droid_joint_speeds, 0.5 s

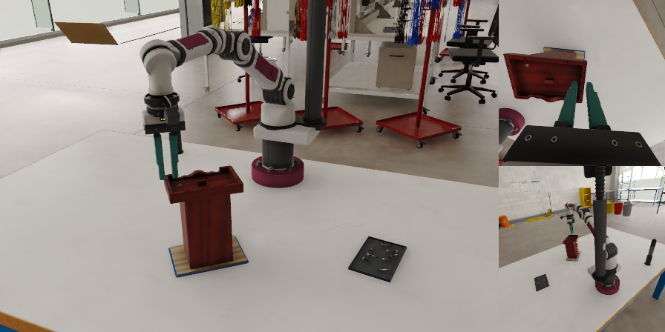R joints 6 50 42 -34 105 100, 529 -57 236, 1 -1 -100, 65 -76 1, 16. Camera 1274 463 649, -83 -37 -41, -40 92 -2

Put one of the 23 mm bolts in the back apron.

[-0.28, -0.16, 0.21, 0.10, -0.10, -0.77, 0.76]
